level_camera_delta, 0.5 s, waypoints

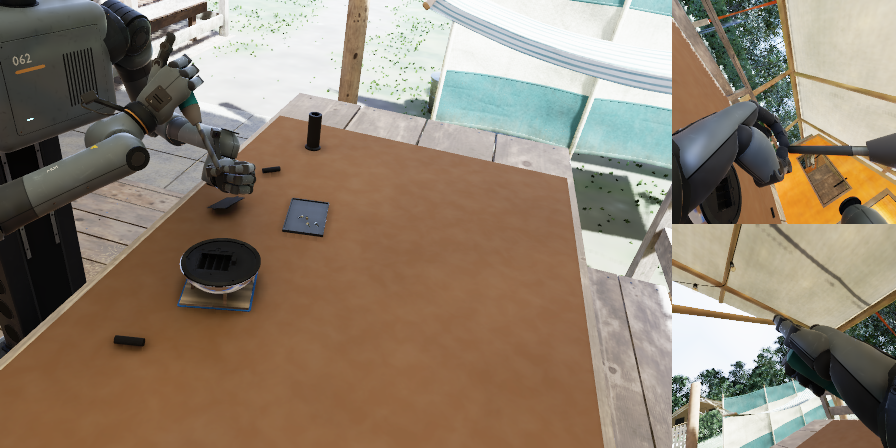R -258 368 1070, 26 1 97, 63 -76 -16, 0, tips 71 94 78, 24 40 87, 6 34 79, -12 30 73. L -171 512 923, -32 -39 -86, -95 11 30, 0, tips 17 -40 107, 24 -51 109, 6 -45 65, -13 -42 58. Base. Camera 1478, 6 55 83, 99 -10 0

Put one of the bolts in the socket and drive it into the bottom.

R500499500500500500500t495501501i500499492m500501492r500501495 L502502498500500500500t501500500i500501499m500501504r500501503 B500500500
